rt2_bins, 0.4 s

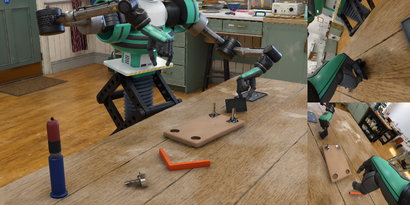R 469 -287 288, 0 1 -100, 71 70 1, 15, tips 15 26 124, 15 69 126, 6 43 74, -10 40 66, -22 39 59. L 467 194 56, 27 -33 -91, 78 62 1, 0, tips 16 -41 121, 16 -56 123, 6 -45 62, -10 -43 56, -22 -42 51. Base. Camera 1516 -1206 594, -73 61 -31, 65 76 -1

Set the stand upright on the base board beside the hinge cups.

0 128 128 128 128 128 128 214 128 128 128 128 128 128 128 128 128 128 128 128 128 128 128 128 127 140 128 128 143 255 128 127 128 128 130 128 128 128 128 128 128 128 128 128 128 128 128 128
